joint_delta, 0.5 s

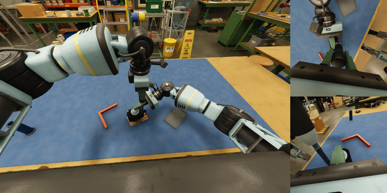R joints 77 23 -68 73 -50 66 -88, 479 26 888, -34 89 -29, 93 36 0, 0. L joints 117 11 -84 92 -86 96 -8, 459 -12 1023, 0 -1 -100, -100 0 0, 35. Torso joints 436. Base. Head -4 50. Camera 174 -6 1342, 64 -5 -77, -7 -100 0

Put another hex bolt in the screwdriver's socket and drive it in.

R500500496498494499501500 L498500498500498498499465 B500500500
